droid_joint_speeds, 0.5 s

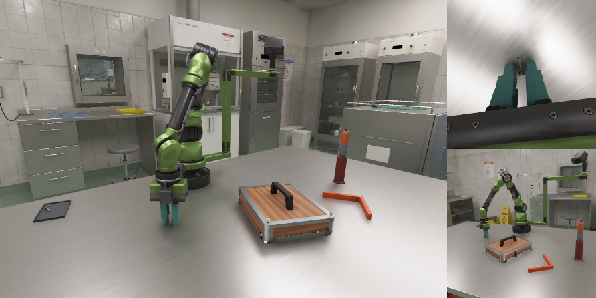R joints 7 30 -38 126 23 40 -40, 251 -211 13, 0 1 -100, 64 77 0, 17. Camera 826 -476 386, -76 60 -25, 62 79 1

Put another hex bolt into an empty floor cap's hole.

[-0.04, 0.08, -0.07, -0.19, -0.27, 0.39, 0.05, 0.81]
